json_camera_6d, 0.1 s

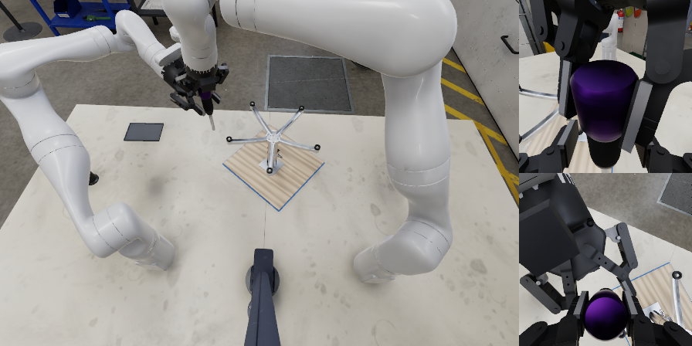R -154 -236 675, -17 14 98, 93 -32 20, 36. L -155 -207 725, 73 68 3, -61 68 -40, 58. Camera 1570, 0 -51 -86
{"right": {"position": [-0.154, -0.236, 0.675], "rotation": [-0.341, -0.937, 0.078, 0.925, -0.319, 0.204], "gripper": 0.036}, "left": {"position": [-0.155, -0.207, 0.725], "rotation": [0.295, -0.277, -0.914, -0.613, 0.679, -0.404], "gripper": 0.058}}

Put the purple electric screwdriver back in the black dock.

{"right": {"position": [-0.154, -0.237, 0.674], "rotation": [-0.341, -0.937, 0.078, 0.925, -0.319, 0.204], "gripper": 0.027}, "left": {"position": [-0.155, -0.207, 0.725], "rotation": [0.296, -0.277, -0.914, -0.612, 0.680, -0.404], "gripper": 0.019}}
